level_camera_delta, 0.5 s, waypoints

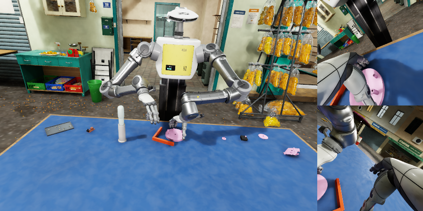R -11 476 823, 14 94 -31, 37 -34 -86, 104, tips 9 -10 133, 25 112 135, 6 113 135, -11 113 131. L 158 612 915, -1 100 0, 38 0 -92, 104, tips 8 20 128, 25 -121 130, 7 -121 131, -11 -121 127. Base. Camera 628, 2 43 90, 100 -5 0

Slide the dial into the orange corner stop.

R500500500500500500500t500500500i500500500m500500500r500500500 L519500511500500500500t499508497i500518506m500516505r500517504 B500500500
